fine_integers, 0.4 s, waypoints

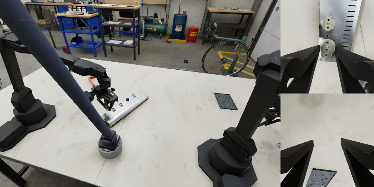R 244 -634 83, 14 16 -98, -47 88 8, 40. L 157 80 77, -1 -1 -100, -43 -90 2, 22. Camera -310 -211 571, 77 20 -60, 26 -97 1
24415,-63417,8253,-7163,28746,1816,4043,15701,8018,7732,30482,-6924,-87,2204

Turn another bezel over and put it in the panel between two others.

21012,-72266,5029,-7716,30479,171,4043,15705,8003,7748,30482,-6909,-114,2057
